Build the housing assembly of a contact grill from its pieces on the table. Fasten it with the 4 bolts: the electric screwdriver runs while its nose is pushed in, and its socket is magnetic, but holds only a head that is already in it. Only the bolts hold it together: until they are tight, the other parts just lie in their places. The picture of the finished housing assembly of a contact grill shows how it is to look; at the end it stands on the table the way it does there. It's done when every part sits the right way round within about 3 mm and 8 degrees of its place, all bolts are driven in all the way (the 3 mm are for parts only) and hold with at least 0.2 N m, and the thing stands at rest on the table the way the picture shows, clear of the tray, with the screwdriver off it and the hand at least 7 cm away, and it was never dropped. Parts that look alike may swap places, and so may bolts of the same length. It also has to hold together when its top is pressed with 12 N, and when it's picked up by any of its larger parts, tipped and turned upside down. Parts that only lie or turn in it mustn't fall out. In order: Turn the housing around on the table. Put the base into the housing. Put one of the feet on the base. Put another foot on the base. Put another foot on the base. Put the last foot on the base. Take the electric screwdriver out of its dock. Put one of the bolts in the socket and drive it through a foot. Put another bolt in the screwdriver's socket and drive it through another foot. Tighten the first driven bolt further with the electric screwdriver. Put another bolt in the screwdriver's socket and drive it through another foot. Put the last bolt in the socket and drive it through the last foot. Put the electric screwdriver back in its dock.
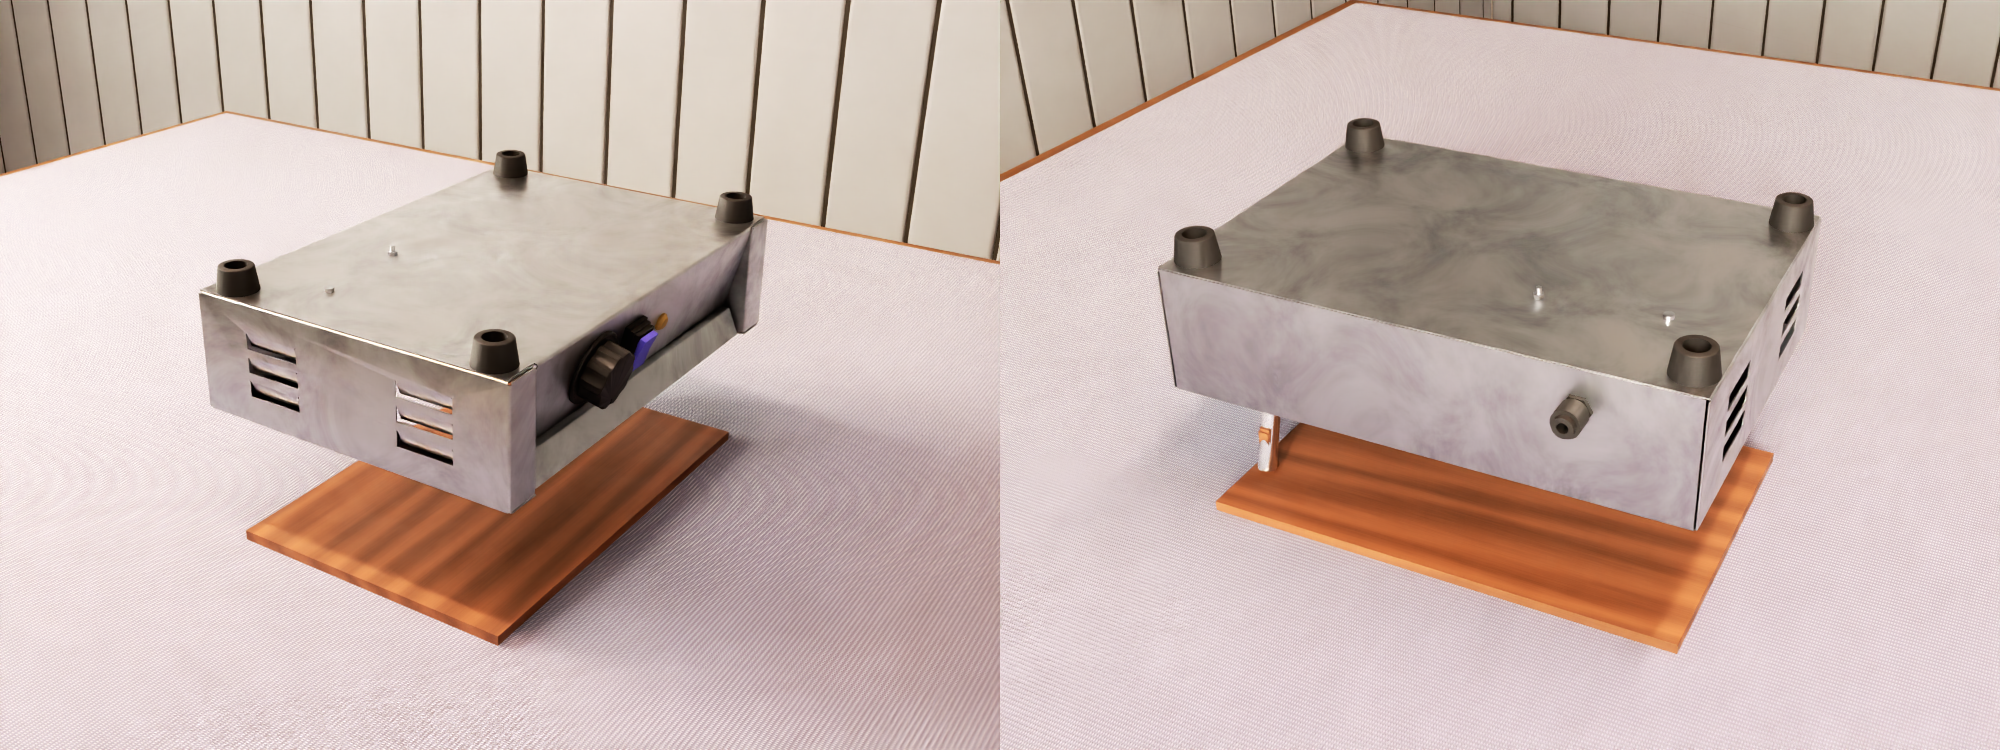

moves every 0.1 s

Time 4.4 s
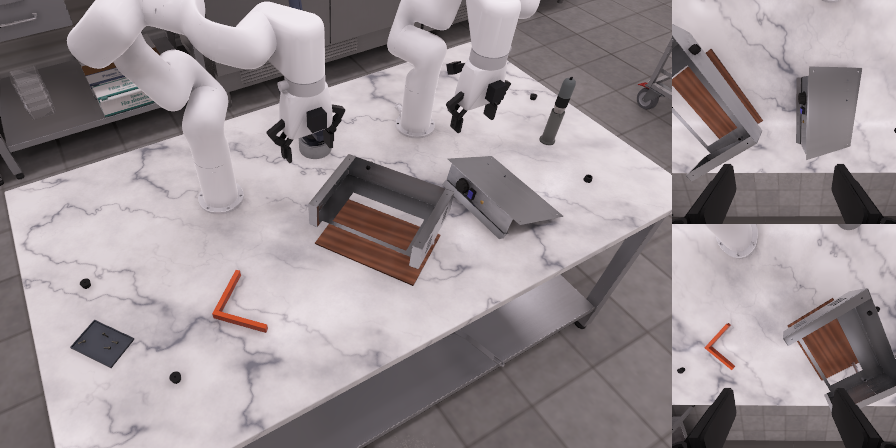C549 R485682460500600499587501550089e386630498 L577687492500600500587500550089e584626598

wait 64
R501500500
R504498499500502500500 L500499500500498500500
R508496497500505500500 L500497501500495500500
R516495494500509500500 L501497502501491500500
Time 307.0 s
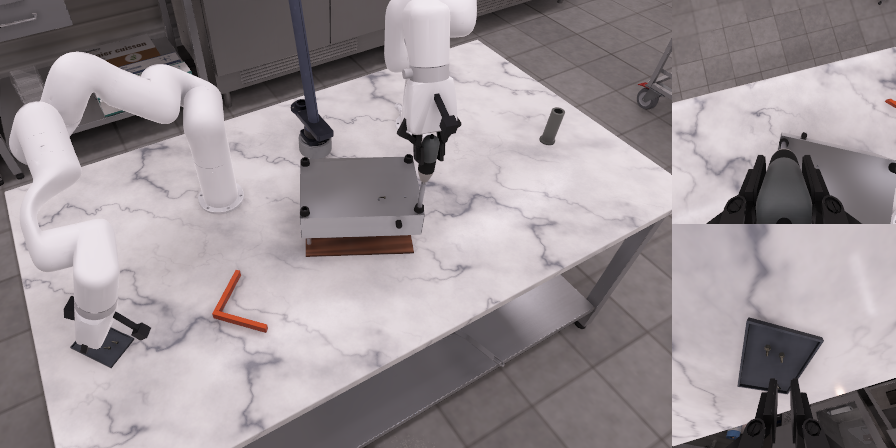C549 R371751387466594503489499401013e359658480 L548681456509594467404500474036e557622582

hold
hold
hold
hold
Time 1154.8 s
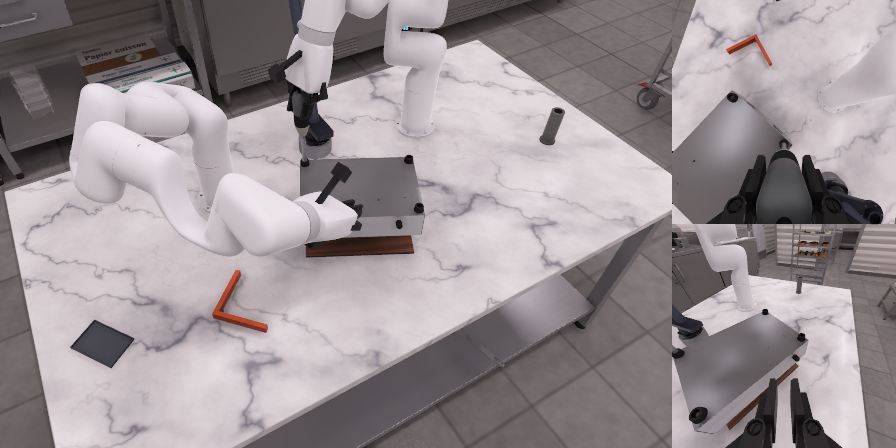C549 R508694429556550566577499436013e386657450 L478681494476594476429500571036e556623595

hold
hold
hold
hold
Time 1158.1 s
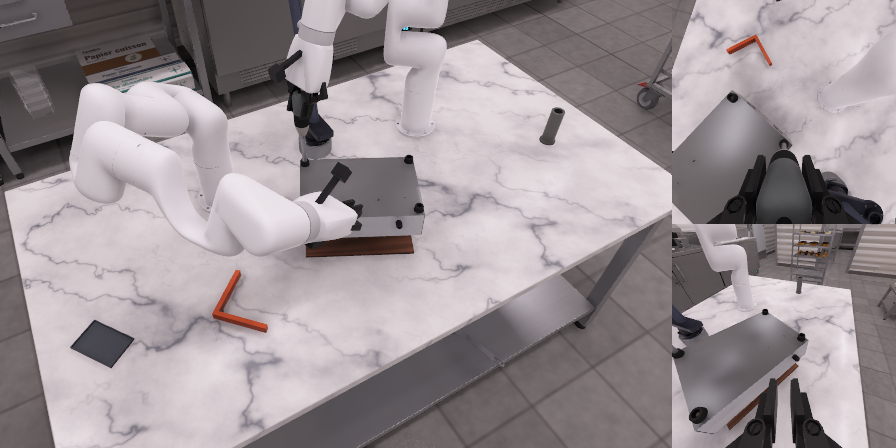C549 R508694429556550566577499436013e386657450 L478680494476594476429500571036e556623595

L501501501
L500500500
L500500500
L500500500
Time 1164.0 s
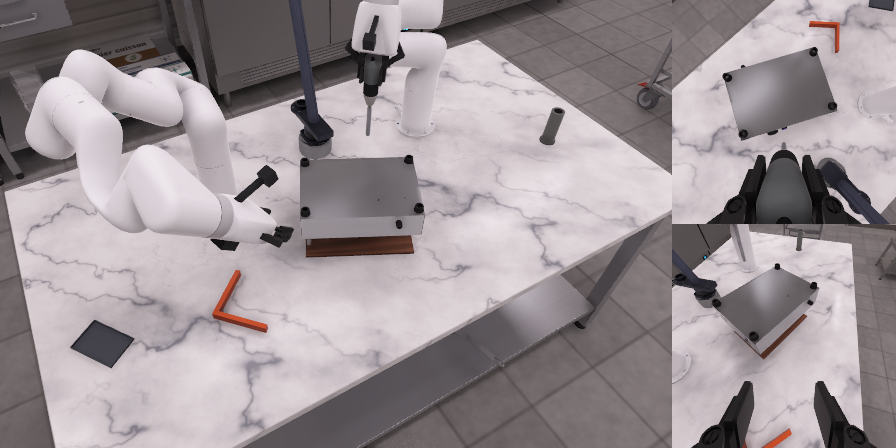C549 R470691415551570550571500429060e373650468 L522670511492594466402499522036e559636629

R496500499499500502500 L547500520501485499500
L549501519501485500500
L551501519500485500500
L552501520500485499500
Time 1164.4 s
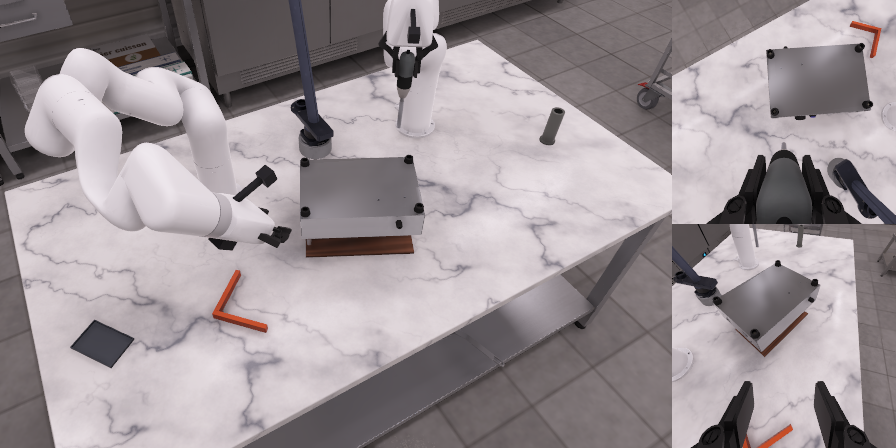C549 R469691415550571550571500429060e373649468 L543670520499594465400499500036e557646641

R500500500 L551501519501486499500
L551502518501485499500
L550502518500485499500
L551502518500485499500
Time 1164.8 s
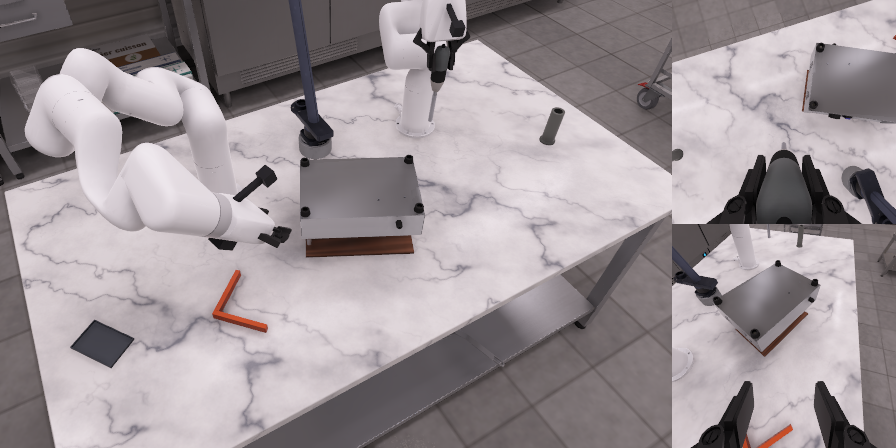C549 R469691415550571550571500429060e373649468 L564672528507594466402499478036e552654647

L550502518501485500500
L550501518501485500500
L549502518500485499500
L549504518500485499500
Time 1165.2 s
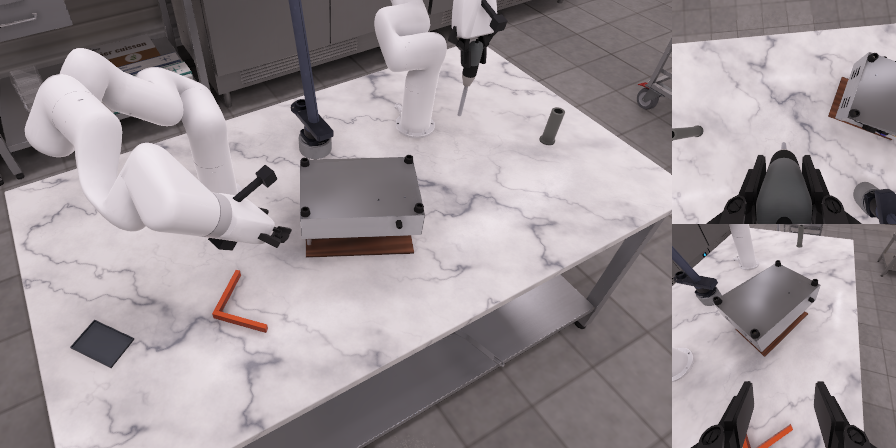C549 R469691415550571550571500429060e373649468 L585673536514594469410499457036e545658648

L550504518500486499500
L552503518500485499500
L548502517500485499500
L547502517501485499500e492488489
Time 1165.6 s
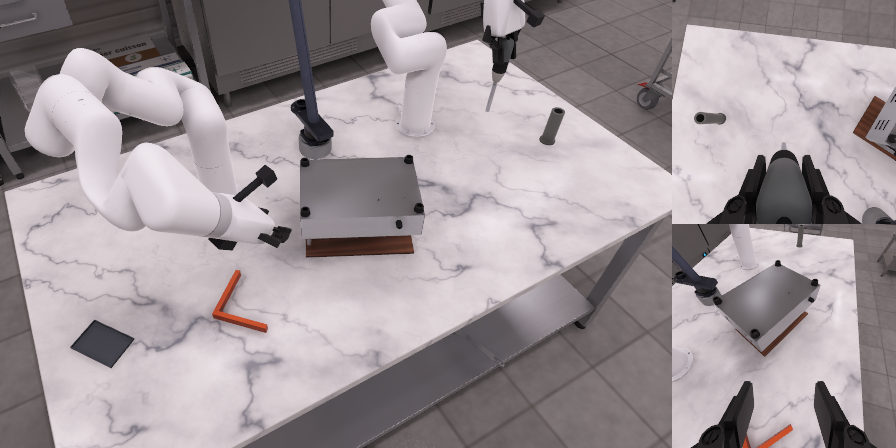C549 R469691415549571550571500429060e373649468 L606675544521594473421499438036e538657645

L546502518501485499500
L545502519500485499500
L548504520500485499500
L549506520500485499500
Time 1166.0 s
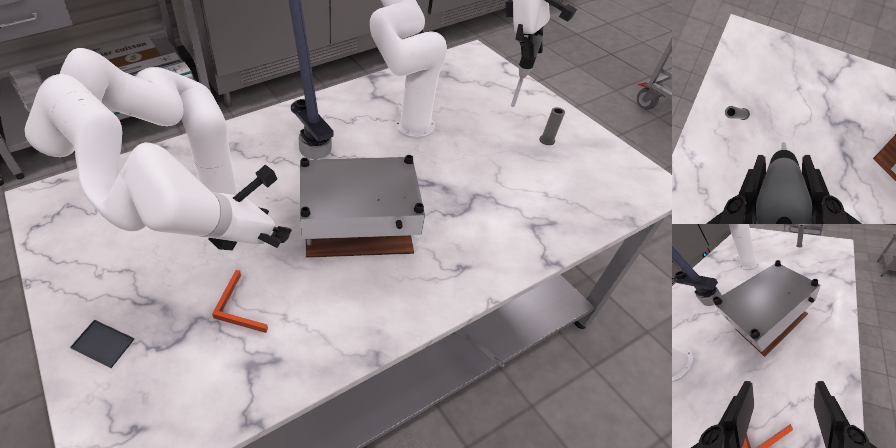C549 R469691415549571550571500429060e373649468 L626677553526594478437499423036e536651639

L547507519500485499500
L546507519500484499500
L545507518501484499500e509478480
L545506518500483499500
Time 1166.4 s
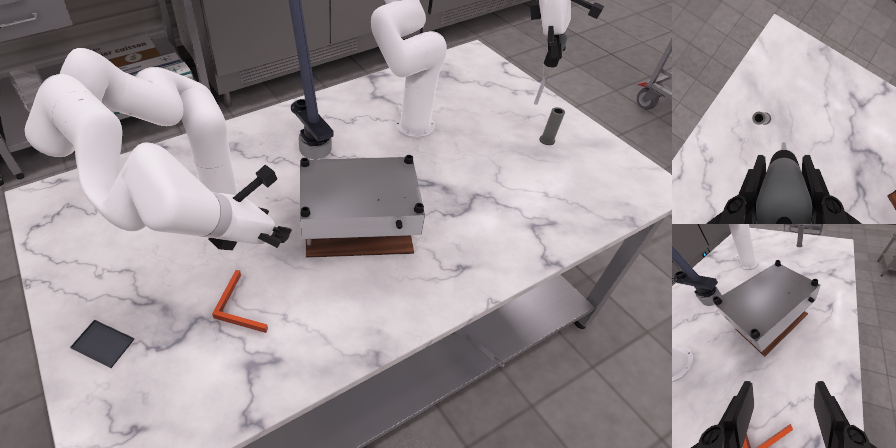C549 R469691415549571550571500429060e373649468 L645681561530594485457500410036e538642631

L543507517500483499500
L539509514501485499500
L533508511501487499500
L526507509500489499500
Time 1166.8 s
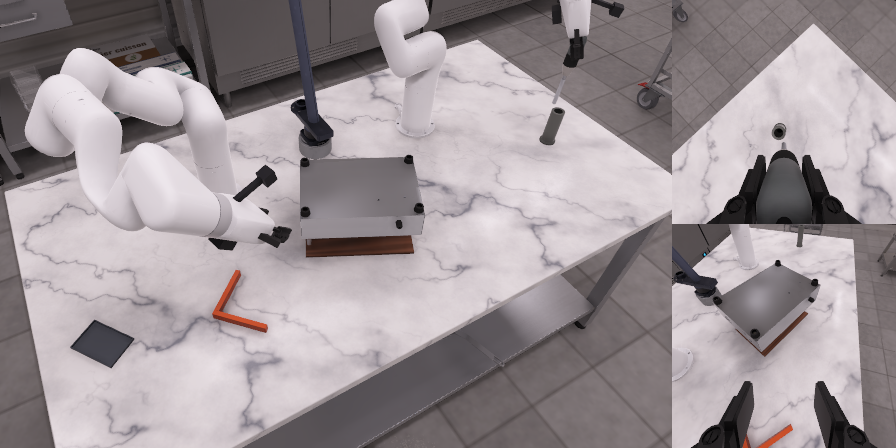C549 R469691415549571550571500429060e373649468 L659685567532594491475500403036e544633621

L517503505500492499500
L510502503501495499500
hold
L502498500500500500500
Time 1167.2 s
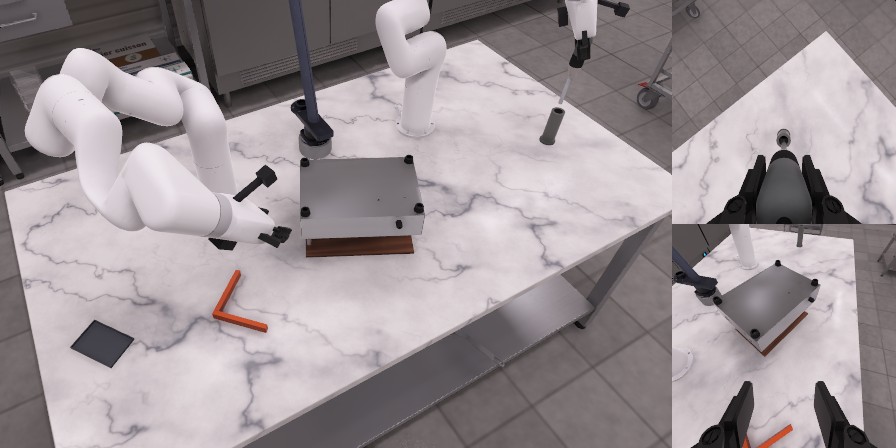C549 R469691415549571550571500429060e373649468 L664686569534594494483500401036e546631617

L500498499
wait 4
L500499500
hold
hold
hold
L500500500
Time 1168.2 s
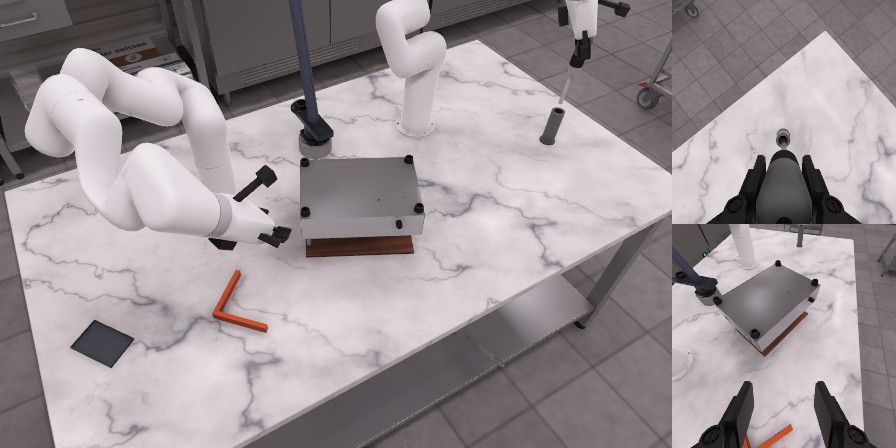C549 R469691415549571550571500429060e373649468 L664686569534594494483500401036e546631617

L500503500
L500507501
L502512501
L503516501
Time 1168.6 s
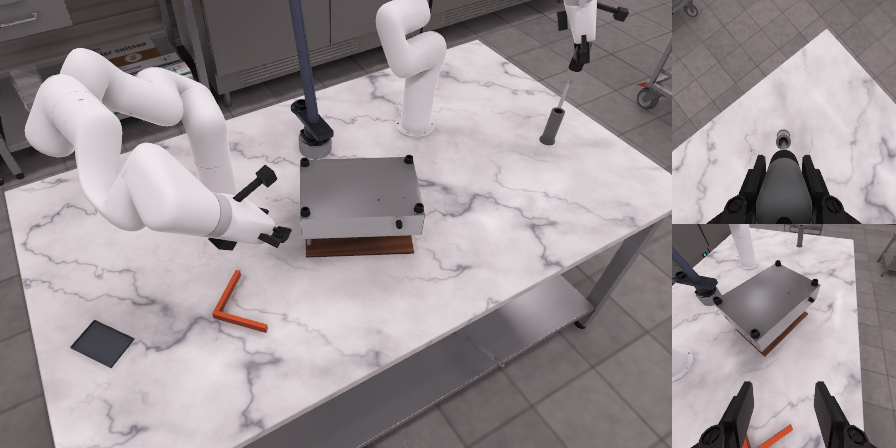C549 R469691415549571550571500429060e373649468 L665690569534594494483500401036e547630617

L501520501500500499500
L500522500
L499523499
L499524499e505499500
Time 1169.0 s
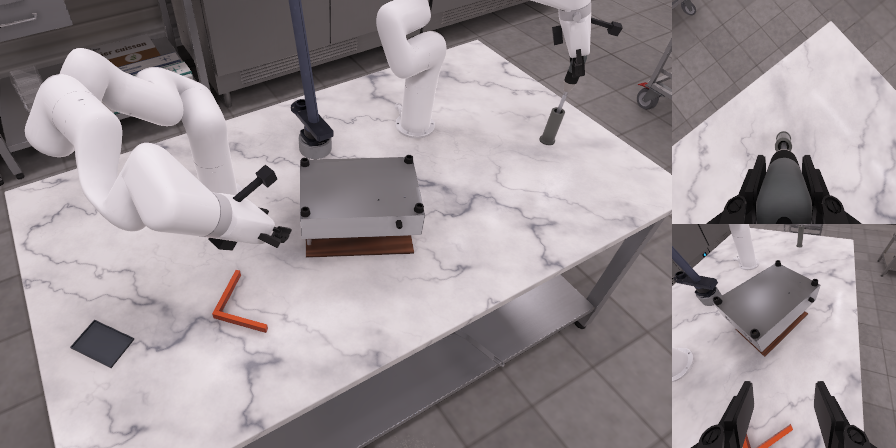C549 R469691415549571550571500429060e373649468 L665700569534594494483500401036e547630616

L499525500
L499527500
L500524500
L499522501
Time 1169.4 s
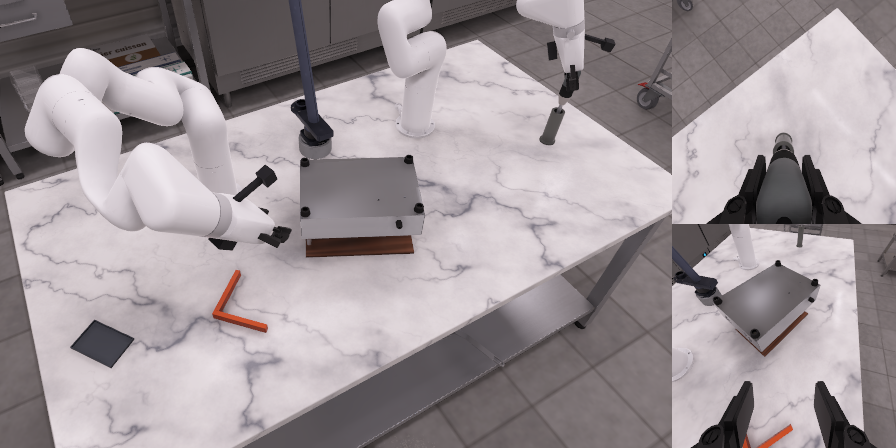C549 R469691415549571550571500429060e373649468 L665712569534594494483500401036e550628614

L499516500
L500509501
L500504501
hold
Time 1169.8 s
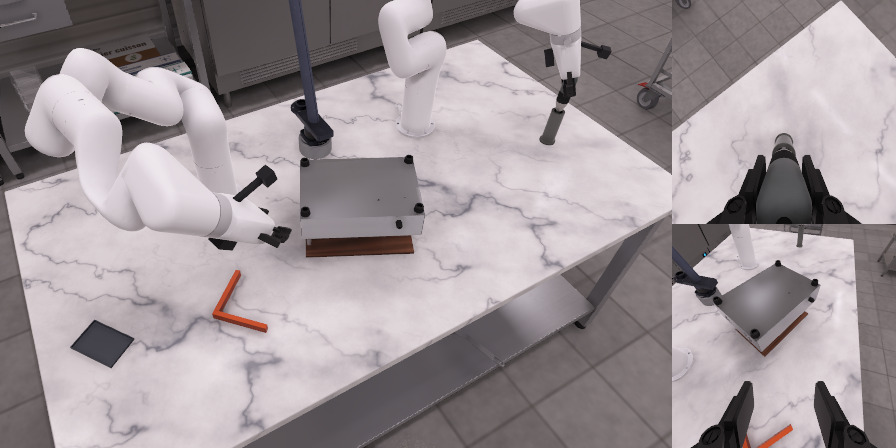C549 R469691415549571550571500429060e373649468 L665716569535594494483500401036e552627612

hold
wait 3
L501501499
L501503499
L500504500
